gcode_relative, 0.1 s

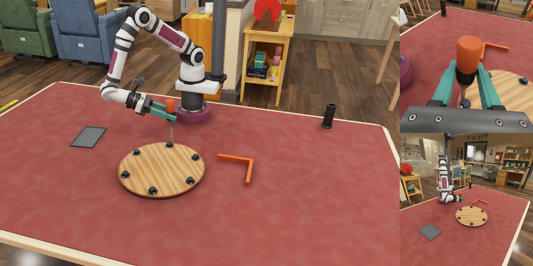R 267 7 148, -23 90 -37, 97 24 0, 34. Camera 1225 368 724, -81 -22 -54, -27 96 1

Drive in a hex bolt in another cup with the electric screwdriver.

G91 G1 X0.0 Y0.0 Z0.0 A0.0 B0.0 C0.0 S24.6
